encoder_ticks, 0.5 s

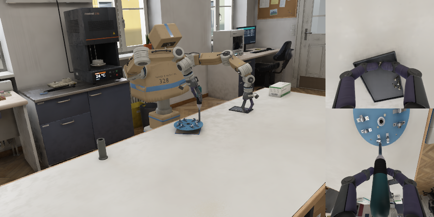R joints 122 21 -105 93 -59 24 11, 456 -79 189, 12 37 -92, -94 34 1, 24, tips 0 -19 145, 0 21 146. L joints 102 26 -126 56 -66 24 -151, 509 358 1, 0 -1 -100, -8 -100 1, 6, tips 0 12 130, 0 -11 130. Torso joints 391. Base. Camera 1536 -1216 643, -75 59 -31, 63 77 -7
3432,2284,852,3106,1377,2323,2170,24,0,-19,145,0,21,146,3205,2341,614,2691,1300,2316,331,6,0,12,130,0,-11,130,391,0,0,2048

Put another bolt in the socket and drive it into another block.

3433,2285,853,3106,1377,2324,2170,9,0,8,132,0,-20,122,3206,2341,612,2690,1301,2319,325,0,0,6,130,0,-6,130,391,0,0,2048
